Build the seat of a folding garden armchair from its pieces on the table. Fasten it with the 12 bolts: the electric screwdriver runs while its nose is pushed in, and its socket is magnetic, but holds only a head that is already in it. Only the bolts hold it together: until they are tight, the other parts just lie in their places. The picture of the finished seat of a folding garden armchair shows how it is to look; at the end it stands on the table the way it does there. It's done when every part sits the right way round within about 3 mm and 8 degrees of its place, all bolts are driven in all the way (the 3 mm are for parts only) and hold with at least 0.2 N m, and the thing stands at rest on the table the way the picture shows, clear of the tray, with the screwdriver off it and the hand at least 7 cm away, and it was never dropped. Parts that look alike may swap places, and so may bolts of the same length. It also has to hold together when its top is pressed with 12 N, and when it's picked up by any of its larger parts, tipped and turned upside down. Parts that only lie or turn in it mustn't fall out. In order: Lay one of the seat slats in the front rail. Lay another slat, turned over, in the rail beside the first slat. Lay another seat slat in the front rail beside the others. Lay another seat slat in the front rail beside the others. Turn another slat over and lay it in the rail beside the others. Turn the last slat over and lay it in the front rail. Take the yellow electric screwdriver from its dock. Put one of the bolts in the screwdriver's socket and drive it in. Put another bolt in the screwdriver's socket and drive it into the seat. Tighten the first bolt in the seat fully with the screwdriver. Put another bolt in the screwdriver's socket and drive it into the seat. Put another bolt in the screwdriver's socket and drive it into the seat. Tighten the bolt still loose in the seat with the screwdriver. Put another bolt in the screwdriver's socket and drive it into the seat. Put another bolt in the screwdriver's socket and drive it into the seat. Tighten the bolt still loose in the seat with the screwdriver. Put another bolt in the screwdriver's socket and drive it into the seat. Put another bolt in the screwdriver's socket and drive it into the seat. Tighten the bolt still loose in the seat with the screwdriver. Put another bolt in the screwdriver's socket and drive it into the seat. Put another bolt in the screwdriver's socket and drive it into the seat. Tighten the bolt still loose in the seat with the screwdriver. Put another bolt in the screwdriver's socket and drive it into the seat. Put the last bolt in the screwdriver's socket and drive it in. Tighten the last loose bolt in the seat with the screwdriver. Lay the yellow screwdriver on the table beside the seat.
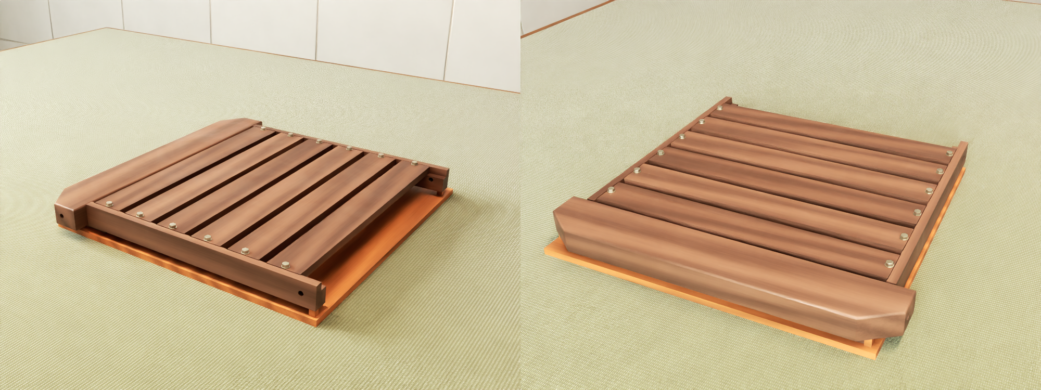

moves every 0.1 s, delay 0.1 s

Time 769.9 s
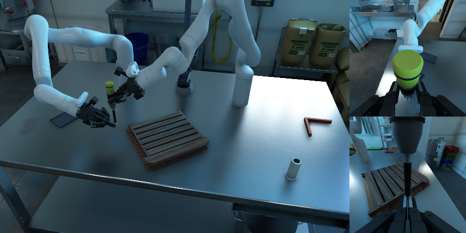C538 R434698489591539484483499402001e343618561 L436664488419557508510500599031e549575528

L501508500
hold
hold
L500501501
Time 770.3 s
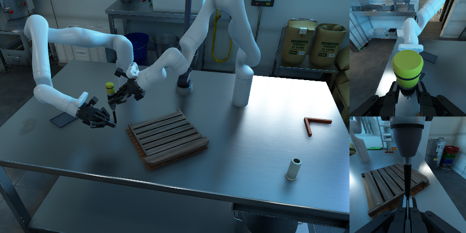C538 R434698489591539483482499402002e343618561 L436665488419558509510500599031e548575527

L498498501
L498497501
L499498501
L499499501
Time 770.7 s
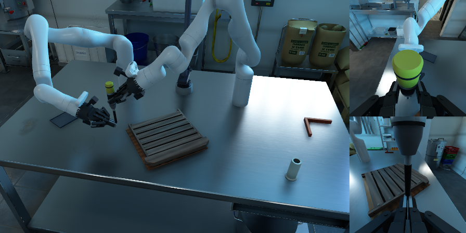C538 R434698489591539484483499402002e343617561 L436664488419559508510500599031e548575528

hold
hold
hold
hold
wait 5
